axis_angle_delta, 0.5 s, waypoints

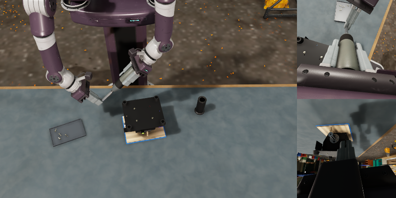R 433 -92 125, 7 64 -77, -98 -11 -19, 1. L 399 29 231, 21 -69 -69, -95 -30 1, 36. Base. Camera 1145 117 1101, -59 1 -81, 2 100 -1

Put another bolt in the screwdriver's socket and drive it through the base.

right position: -0.1 0.2 0.2; rotation: 0.95 0.07 0.31 0.7; gripper: 0.0
left position: -0.1 0.3 0.3; rotation: 0.89 -0.26 -0.38 0.1; gripper: 2.6
base: 0.0 0.0 0.0
